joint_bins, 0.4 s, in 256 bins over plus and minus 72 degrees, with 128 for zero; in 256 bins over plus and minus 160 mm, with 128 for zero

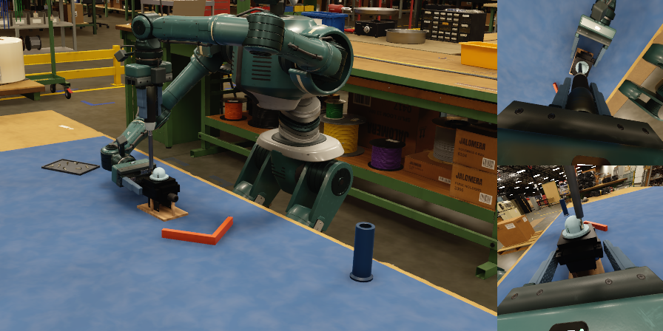R joints 36 26 -57 75 -49 54 -96, 455 30 818, -5 99 -13, 100 6 0, 84. L joints 108 19 -98 88 -73 89 -13, 468 43 1019, 0 0 -100, -98 -18 0, 34. Torso joints 360. Base. Camera 1268 1432 1377, -60 -74 -30, -78 62 2

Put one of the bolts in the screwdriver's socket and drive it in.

128 128 128 128 128 128 128 194 128 128 128 128 128 128 128 0 128 128 128 128
